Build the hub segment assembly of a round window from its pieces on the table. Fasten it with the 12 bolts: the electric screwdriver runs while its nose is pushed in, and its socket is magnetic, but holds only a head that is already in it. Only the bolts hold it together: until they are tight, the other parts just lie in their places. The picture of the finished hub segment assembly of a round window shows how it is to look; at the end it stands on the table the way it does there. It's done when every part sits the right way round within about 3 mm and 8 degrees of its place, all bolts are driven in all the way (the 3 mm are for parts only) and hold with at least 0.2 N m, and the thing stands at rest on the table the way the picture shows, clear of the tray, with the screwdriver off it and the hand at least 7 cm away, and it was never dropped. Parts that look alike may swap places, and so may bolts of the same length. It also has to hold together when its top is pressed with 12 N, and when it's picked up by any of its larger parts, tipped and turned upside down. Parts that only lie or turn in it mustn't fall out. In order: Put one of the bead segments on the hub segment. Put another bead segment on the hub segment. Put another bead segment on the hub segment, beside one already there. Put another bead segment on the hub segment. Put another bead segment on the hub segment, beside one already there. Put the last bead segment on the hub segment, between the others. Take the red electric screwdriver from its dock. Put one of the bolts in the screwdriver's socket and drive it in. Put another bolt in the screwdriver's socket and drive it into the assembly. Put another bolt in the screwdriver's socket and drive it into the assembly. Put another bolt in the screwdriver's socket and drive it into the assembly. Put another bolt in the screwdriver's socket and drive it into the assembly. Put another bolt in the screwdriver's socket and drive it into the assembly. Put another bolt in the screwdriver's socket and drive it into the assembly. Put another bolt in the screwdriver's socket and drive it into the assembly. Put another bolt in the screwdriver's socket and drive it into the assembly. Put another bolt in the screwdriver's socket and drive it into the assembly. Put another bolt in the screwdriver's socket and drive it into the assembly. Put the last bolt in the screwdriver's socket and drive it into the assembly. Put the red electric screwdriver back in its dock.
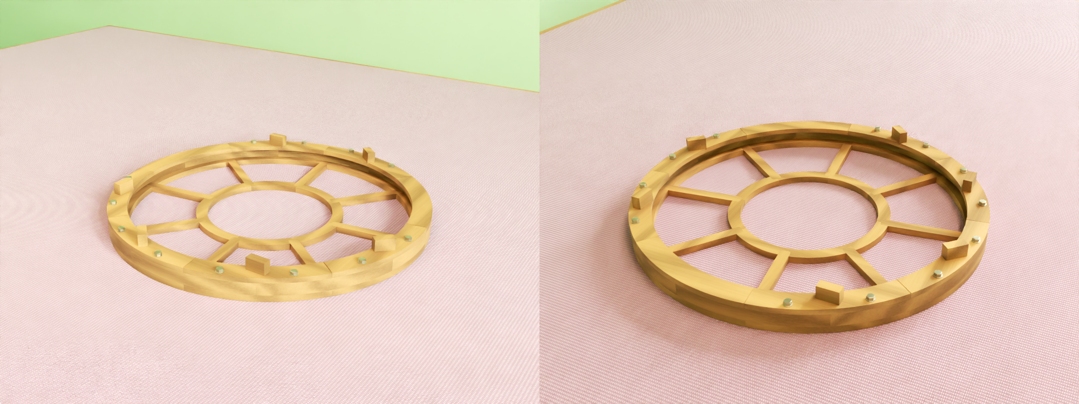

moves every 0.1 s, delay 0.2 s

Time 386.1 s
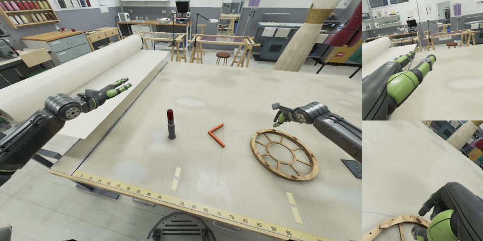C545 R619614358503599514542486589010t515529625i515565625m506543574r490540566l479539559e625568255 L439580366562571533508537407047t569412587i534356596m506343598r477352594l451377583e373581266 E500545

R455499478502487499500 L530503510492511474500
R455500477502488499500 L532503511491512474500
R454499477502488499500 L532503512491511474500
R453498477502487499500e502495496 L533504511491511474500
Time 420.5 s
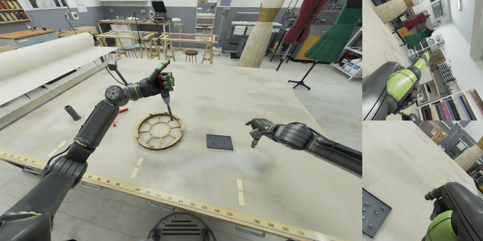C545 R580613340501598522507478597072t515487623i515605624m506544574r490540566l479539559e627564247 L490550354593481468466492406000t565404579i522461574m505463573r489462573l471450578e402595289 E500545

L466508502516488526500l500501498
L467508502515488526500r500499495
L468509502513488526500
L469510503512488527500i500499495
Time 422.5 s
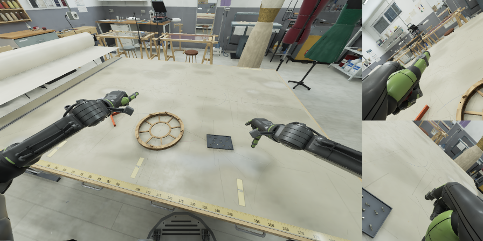C545 R580613341501598522507478597072t515487623i515605624m506544574r490540566l479539559e627564247 L434589364502588548500548412000t565404579i522461573m505463572r489463573l471451577e375576272 E500545

hold
B502498500
B510492500
B521483499
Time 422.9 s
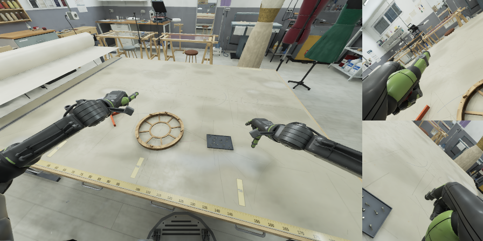C545 R580613341501598522507478597072t515487623i515605624m506544574r490540566l479539559e627564247 L434589364501588548499548412000t565404579i522461573m505463572r489463573l471451577e375576272 E500545

L504499503499500501500 B529476499
B529476499
L503500502 B521483499
hold
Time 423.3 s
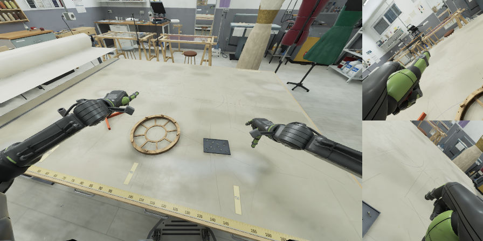C545 R581613341501597522507478597072t515487623i515605624m506544574r490540566l479539559e627564246 L434588365501588548499548412000t565404579i522461573m505463572r489463573l471451577e374576272 E500545

hold
hold
hold
R504503504
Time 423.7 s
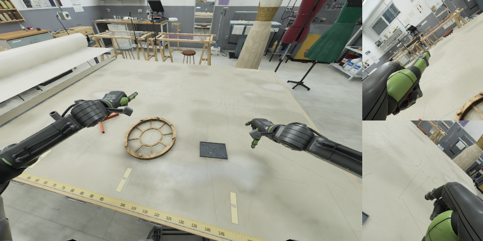C545 R580612340501597522507478597072t515487623i515605624m506544574r490540566l479539559e627563247 L433588363501588548500548412000t565404579i522461573m505463572r489463573l471451577e374575271 E500545

hold
hold
hold
hold
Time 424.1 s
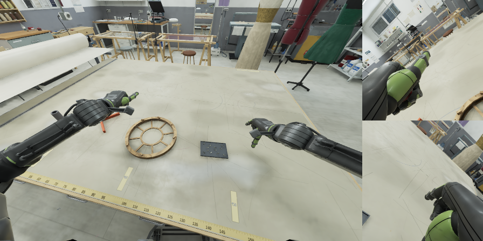C545 R581613341501598522507478597072t515487623i515605624m506544574r490540566l479539559e627564247 L434589364501588547499547412000t565404579i522461573m505463572r489463573l471451577e374576272 E500545

hold
hold
hold
hold
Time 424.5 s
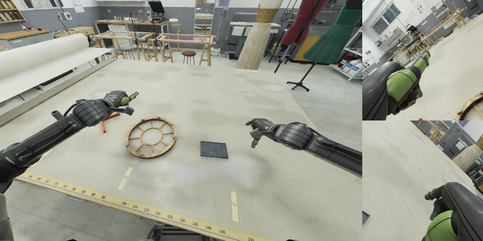C545 R581613341501598522507478597072t515487623i515605624m506544574r490540566l479539559e628564247 L434588364501588548500548412000t565404579i522461573m505463572r489463573l471451577e375576273 E500545

hold
hold
hold
hold
L500498499
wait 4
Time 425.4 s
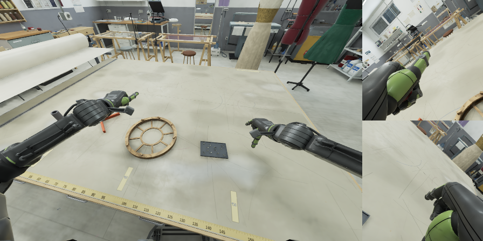C545 R581613341501598522507478597072t515487623i515605624m506544574r490540566l479539559e627564247 L434589364501588548499548412000t565404579i522461573m505463572r489463573l471451577e375576272 E500545

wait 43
R499499499500499500500t500509501i500496501
R491503501499495500500t500516501i500488501
R482507503498489500500t500515499i500488501
R471513505497481499500t500512494i500491499
R463517507496475499500t501511487i500490489
R464520507496476499500t501511485i500488484
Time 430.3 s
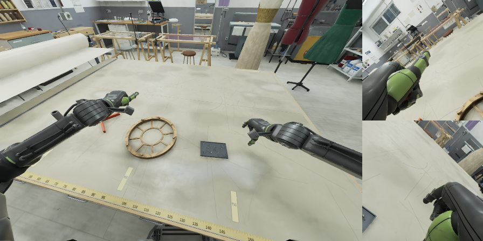C545 R576615341499598520499480598052t515502624i515593626m506544574r490540566l479539559e627566249 L434588364501588548499548412000t565404579i522461573m505463572r489463573l471451577e375576272 E500545

R471521505497481499500t501511488i501489484
R477522503497485499500t501513494i501491491
R481523502498487499500t501511498i502490497
R483524501498487499500t501512499i501489499
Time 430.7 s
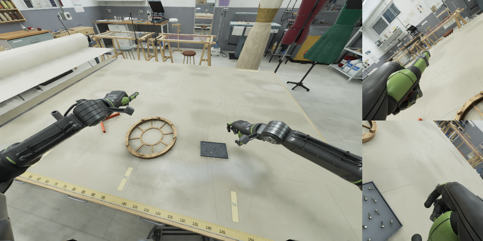C545 R562624344495599513465486593030t516516609i515579611m506544574r490540566l479539559e622573258 L434589364501588547499547412000t565404579i522461573m505463572r489463573l471451577e375576272 E500545

R484524501498488499500t501507499i502488500
R483523502499488499500i501495500
R483523502499488498500t500502500i500495500
R489514502499492499500t499494500i500498499
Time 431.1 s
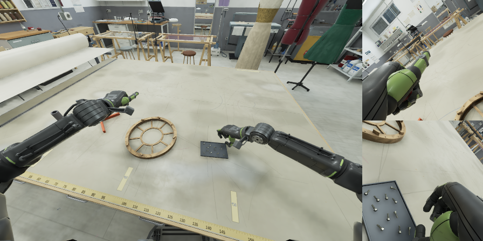C545 R554635346495600508447490584011t517529606i517566608m506544574r490540566l479539559e618579265 L434588364501588548499548412000t565404579i522461573m505463572r489463573l471451577e375576272 E500545

R496504500t500498499i501495498m500500498r500500498l500500498
Rt500503498i501492497m500500497r500500497l501500497
Rm500500497
Rt501505499m500500497r500500497l501501497
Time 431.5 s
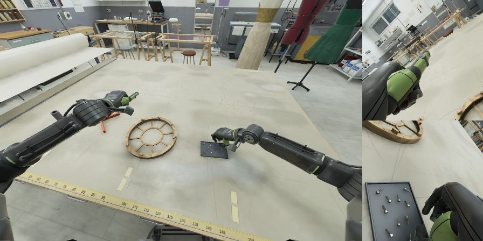C545 R549642347495600506437492578010t517527606i518561607m506543574r490540566l479539559e614583269 L434589364501588547500547412000t565404579i522461573m505463572r489463573l471451577e375576272 E500545

Rt500501502i499505503m500500502r500500502l500500502
Rt500500501i499506503m500500502l500500502
Rt500499501r500500502
Rm500500502r500500501l500500502
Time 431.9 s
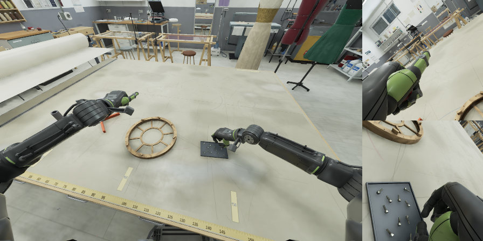C545 R549642347495600506438492578002t518533606i519557607m506543571r490540564l479539557e614583269 L434589364501588548500548412000t565404579i522461573m505463572r489463573l471451577e375576272 E500545

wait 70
R500500499
R499504498500504500500t500501500
R497509496500508500500
R495511495501509500500
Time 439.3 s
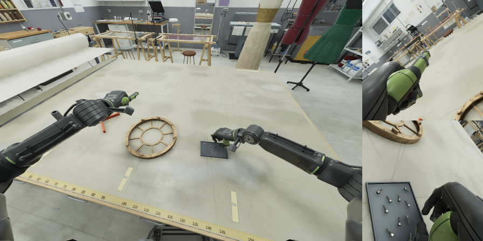C545 R549642347495600506438492578004t518533606i518561608m506543574r490540566l479539559e614583269 L434589364501588548500548412000t565404579i522461573m505463572r489463573l471451577e375576272 E500545

R494511495501508500500
R496508496500506500500
R498504498
R499502499
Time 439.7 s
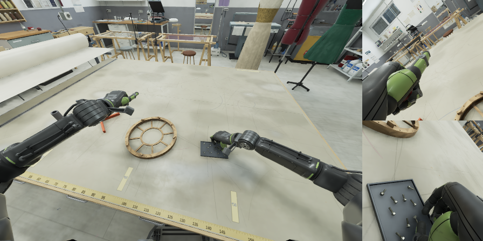C545 R547647345496600507448492585004t518533606i518561608m506543574r490540566l479539559e613587267 L434589364501588548500548412000t565404579i522461573m505463572r489463573l471451577e375576272 E500545

R500502499
R500502499
R500502499
R500502499
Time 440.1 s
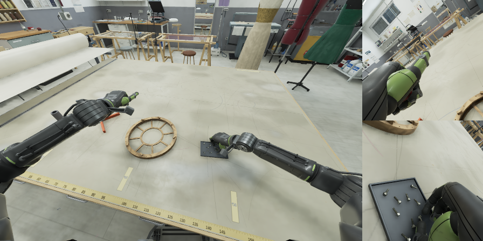C545 R546649345496600507450492586004t518533606i518561608m506543574r490540566l479539559e612588267 L434589364501588548500548412000t565404579i522461573m505463572r489463573l471451577e375576272 E500545

R500503499t500499501
hold
hold
Ri500499500
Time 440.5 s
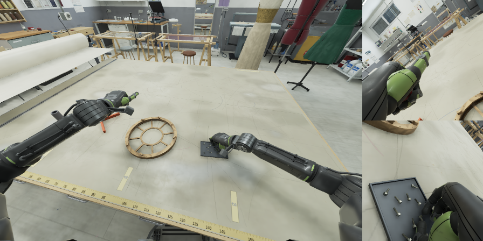C545 R546649345496600507450492586003t518534605i518561608m506543574r490540566l479539559e612589267 L434589364501588548500548412000t565404579i522461573m505463572r489463573l471451577e375576273 E500545

R501503498t500502500i500497499m500500499r500500499l500500499
Rt501505499i501495498m500500497r500500497l500500497
Rt501506498i501494497
Rt501505499m500500497r500500497l501500497
Rt500503500i500497499m500500497r500500497l501501497
Rm500500497
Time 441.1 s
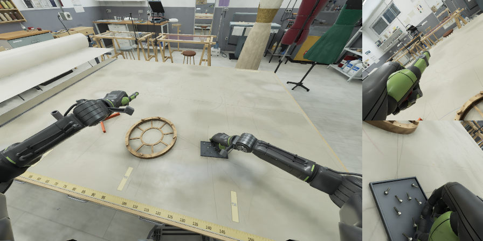C545 R546650345496600507450492586000t518538604i519556606m507543571r490540563l479539557e612589267 L434589364501588548500548412000t565404579i522461573m505463572r489463573l471451577e375576272 E500545

Rt500502500i500498500m500500497r500501497l500500498
R500500499t500502500i500497500m500500497r500501497l500500498
R500499499t500503500m500500497l500500498
Ri501496499m500500497r500501497
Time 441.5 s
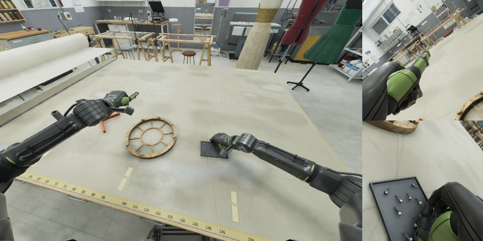C545 R546650345496600507450492586000t518540603i519555605m507543568r490540560l480540554e612589267 L434589364501588548500548412000t565404579i522461573m505463572r489463573l471451577e375576272 E500545

R500498498t500504499l500501499
Ri501495498m500501498r500501498
R501497499i500496498r500501499
R501496500l500501500
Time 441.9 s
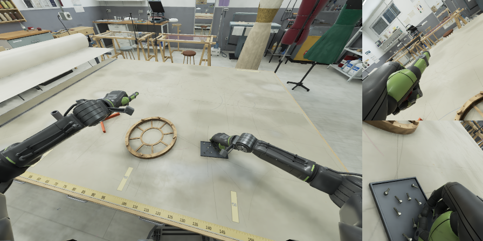C545 R546649345496600507450492586000t518541604i519554606m507543564r490542557l479540552e612589267 L434589364501588548500548412000t565404579i522461573m505463572r489463573l471451577e375576272 E500545

R500493500t501504499i501495498m500501500
R500489499t501505498e503493503
R500487499
R500488499i501494497l500500499
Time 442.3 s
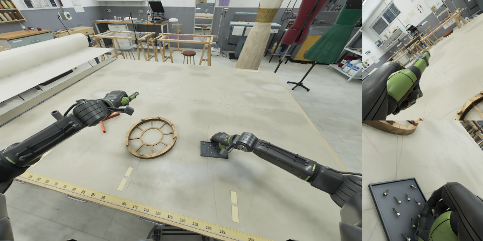C545 R546647345496600507450492586000t518541605i519553607m507545563r490542556l479541551e613587267 L434589364501588548500548412000t565404579i522461573m505463572r489463573l471451577e375576272 E500545

R501491499
Rm500500499
Rt501506497
hold
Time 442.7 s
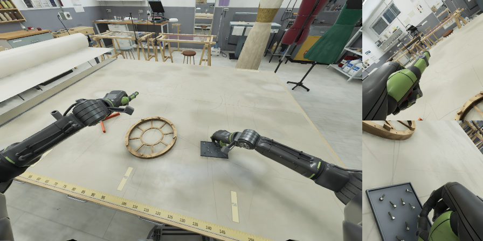C545 R546643345496600507450492586000t518541605i519553607m507545563r490542556l478541551e614585268 L434588364501588548500548412000t565404579i522461573m505463572r489463573l471451577e375576272 E500545

hold
hold
hold
hold
hold
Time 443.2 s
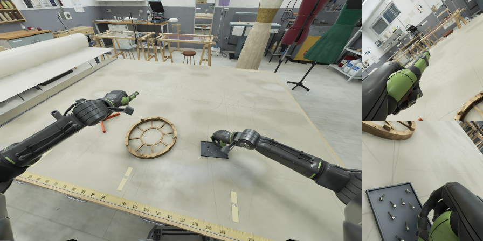C545 R546643345496600507450492586000t518541606i519553607m507545562r490543556l478541551e614585268 L434588364501588548500548412000t565404579i522461573m505463572r489463573l471451577e375576272 E500545

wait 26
R500498499
R497495499498502502500 L504493498498502496500
R494491499495505505500 L508486497497504490500
R491487498492508509500 L514478495495507483500
R488483496490511513500 L520472493492510477500
R487481495489513515500 L522468492492511474500
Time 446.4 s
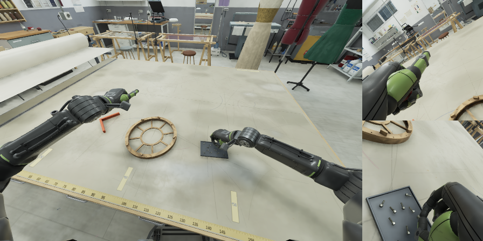C545 R544640344488599500457495590000t518541606i519553607m507545562r490543556l478541551e613585269 L438584363518589543501543410000t565404579i522461573m505463572r489463573l471451577e374574272 E500545

R487481495489513515500 L523468492492511473500
R486482495490513515500 L525471493492512473500i500499495m500498494
R486482495491513516500 L527475493492512473500e504502505
R486484495491512517500 L528478493491512473500
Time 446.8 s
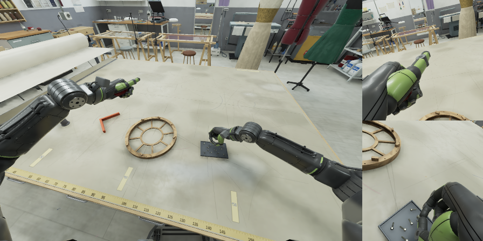C545 R538633342468594490473501596000t518541606i519553607m507545562r490543556l478541551e613585269 L448572360554580527501532405000t565404579i522461573m505463572r489463573l471451577e374572272 E500545

R485485494492513517500 L530478493490512474500
R484488493493513517500 L533481493489512475500i500499495r500499495
R484489493494513518500 L535482492489512475500
R483491492495513518500 L535483492488511475500m500498494
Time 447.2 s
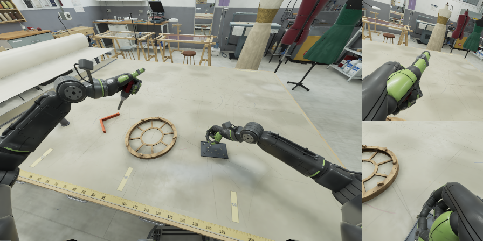C545 R530626340443581488492509599000t518541606i519553607m507545562r490543556l478541551e613587267 L463563356585553504493519402000t565404579i522462572m505464572r489463572l471451577e377576276 E500545

R482493491496512518500 L534484492486511476500l500501499
R480495491496512519500 L535484491486512476500i500499495
R479497492497513518500 L534485490485512477500
R478498491498513518500 L535485490484512478500m500498494
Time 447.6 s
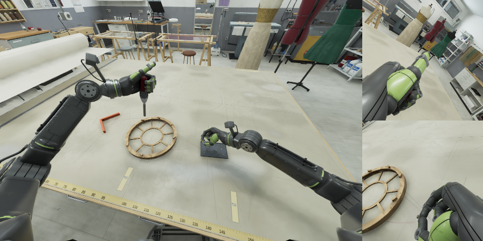C545 R520622337419558497509517598000t518541606i519553607m507545562r490543556l478541551e611594261 L481553351597510478478502403000t565404579i522462572m505464572r489463572l471451577e390587284 E500545

R477499490498513519500 L535485490484511479500l500501498
R477499490499513519500 L530487492486509482500i500499495
R477498490499513518500 L522490494489507488500
R480498492499511515500 L512493496494504493500m500498494e511504505
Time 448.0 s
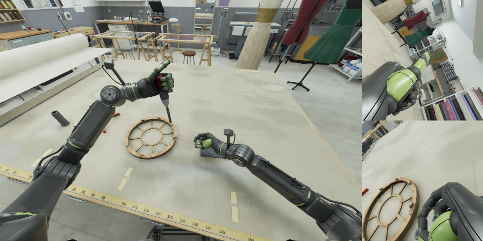C545 R511621334408537511521524595000t518541606i519553607m507545562r490543556l478541551e605605254 L494547347591476465462490408000t565404579i522462572m505464572r489464572l471452577e400595288 E500545

R485498494500508512500 Li500499494r500499495
R492498496501504507500
R497499499 L499499499500500501500
Lm500498494
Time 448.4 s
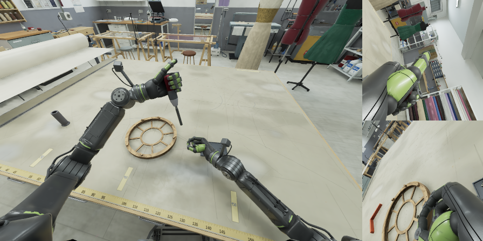C545 R503620332404517525529530591000t518541606i519553607m507545562r490543556l478541551e590620242 L498544346586465463456486411000t565404579i522462571m505464571r489464572l471452577e406597290 E500545

hold
hold
hold
Lm500498494r499499495
R500499499500501500500
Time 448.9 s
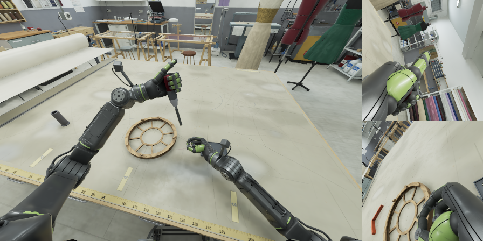C545 R503620332404516525529529591000t518541606i519553607m507545562r490543556l478541551e589621240 L498545346586465463456486411000t565404579i522463571m505465571r489464571l471452576e406597290 E500545

hold
R500499498500500500500 Lm500498493r500499495
hold
R500499499
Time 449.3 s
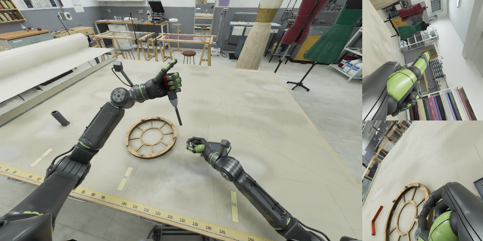C545 R503620332405516526529529591000t518541606i519553607m507545562r490543556l478541551e588621240 L498545346586465463456486411000t565404579i522463571m505465571r488465571l471452576e406597290 E500545

Lr500499495l500501499
hold
hold
Rt502506497 Lr500499494l500501498
hold
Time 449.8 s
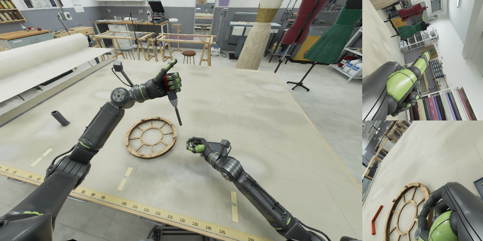C545 R503620332405516525529529591000t518541606i519553607m507545562r490543556l478541551e588621240 L498545346586465463456486411000t565404579i522463571m505465570r489465571l471453576e406597290 E500545

hold
Li500498494
hold
hold
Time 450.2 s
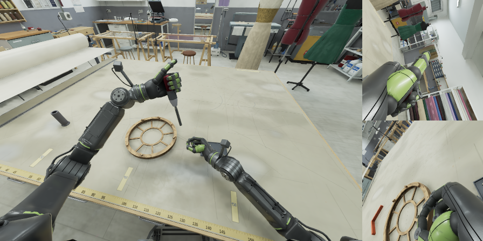C545 R503620332405516525529529591000t519541606i519553607m507545562r490543556l478541551e588621240 L498545346586465463456486411000t565404579i522463571m505466570r489466570l471454576e406597290 E500545

Li500498494
hold
hold
Lm500497493
hold
Ll500501498
Li500498494
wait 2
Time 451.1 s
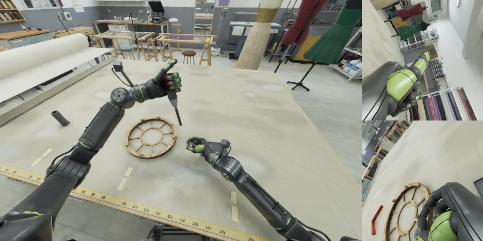C545 R503620332405516525529529591000t519541606i519553607m507545562r490543556l478541551e588621240 L498545346586465463456486411000t565404579i522464570m505466570r489466570l471454576e406597290 E500545

hold
hold
Rt501506497
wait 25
R499497499
R497487501501501498500
R494475504503502497500e491503511
R491469505503502497500
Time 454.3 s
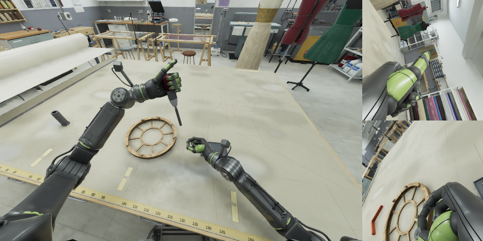C545 R503620332405516525529529591000t519541606i519553607m507545562r490543556l478541551e588621240 L498545346586465463456486411000t565404579i522464570m505466570r489466570l471454576e406597290 E500545

R490468505503502497500 L500498499
R491468506503502496500
R491471505503502496500
R494482502
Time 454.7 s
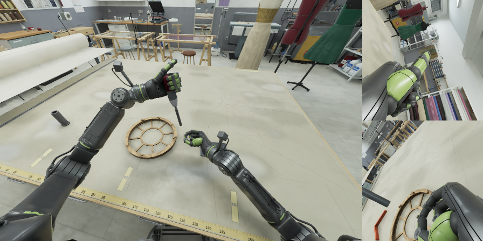C545 R500608335406519529533524591000t519541606i519553607m507545562r490543556l478541551e583623246 L498545346586465463456486411000t565404579i522464570m505466570r489466570l471454576e406597290 E500545

hold
hold
R501499499
hold
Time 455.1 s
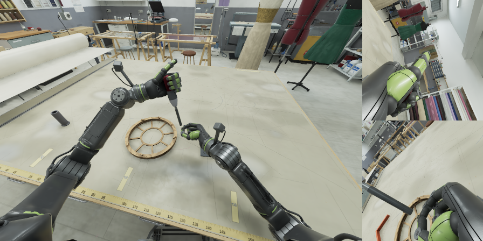C545 R497600336408522531536521591000t519541606i519553607m507545562r490543556l478541551e579624252 L498544346586465463456486411000t565404579i522464570m505466570r489466570l471454576e406597290 E500545

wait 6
Rt500506496
hold
hold
hold
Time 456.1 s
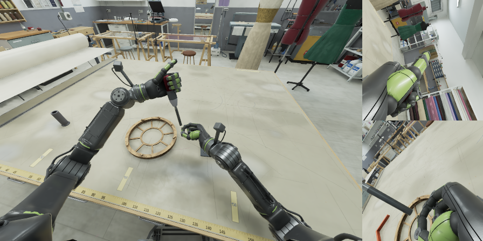C545 R497600336408522531536521591000t519541606i519553607m507545562r490543556l478541551e579624252 L498544346586465463456486411000t565404579i522464570m505466570r489466570l471454576e406597290 E500545

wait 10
R500498499
R500496500
R500495500
R500493500
R499493500
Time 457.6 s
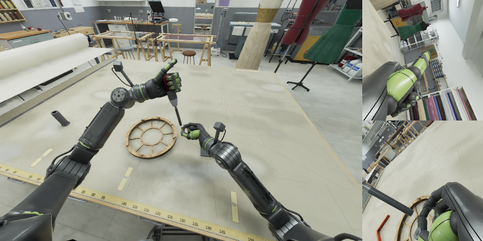C545 R497599337408522531536521591000t519541606i519553607m507545562r490543556l478541551e579623252 L498544346586465463456486411000t565404579i522464570m505466570r489466570l471454576e406597290 E500545

R498494500
R499495500
R500497499
hold
